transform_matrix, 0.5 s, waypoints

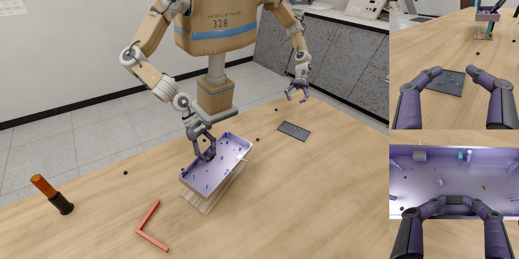R 511 -367 132, 58 20 -79, 32 -95 -1, 20, tips 0 -18 146, 0 18 146. L 421 221 141, 54 -78 -31, -82 -57 0, 39, tips 0 28 146, 0 -27 147. Base. Camera 911 -650 717, -65 35 -68, 49 87 -2
right matrix: 0.749 0.320 0.580 0.511 0.250 -0.947 0.201 -0.367 0.613 -0.006 -0.790 0.132; gripper: 0.020; thumb: 0.000 -0.018 0.146; index: 0.000 0.018 0.146
left matrix: 0.174 -0.821 0.544 0.421 -0.256 -0.571 -0.780 0.221 0.951 -0.004 -0.309 0.141; gripper: 0.039; thumb: 0.000 0.028 0.146; index: 0.000 -0.027 0.147
base: 0.000 0.000 0.000

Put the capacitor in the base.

right matrix: 0.750 0.321 0.578 0.511 0.249 -0.947 0.202 -0.366 0.613 -0.007 -0.790 0.132; gripper: 0.024; thumb: 0.000 -0.021 0.146; index: 0.000 0.021 0.146
left matrix: 0.173 -0.821 0.544 0.421 -0.256 -0.571 -0.780 0.221 0.951 -0.004 -0.309 0.141; index: 0.000 -0.027 0.146
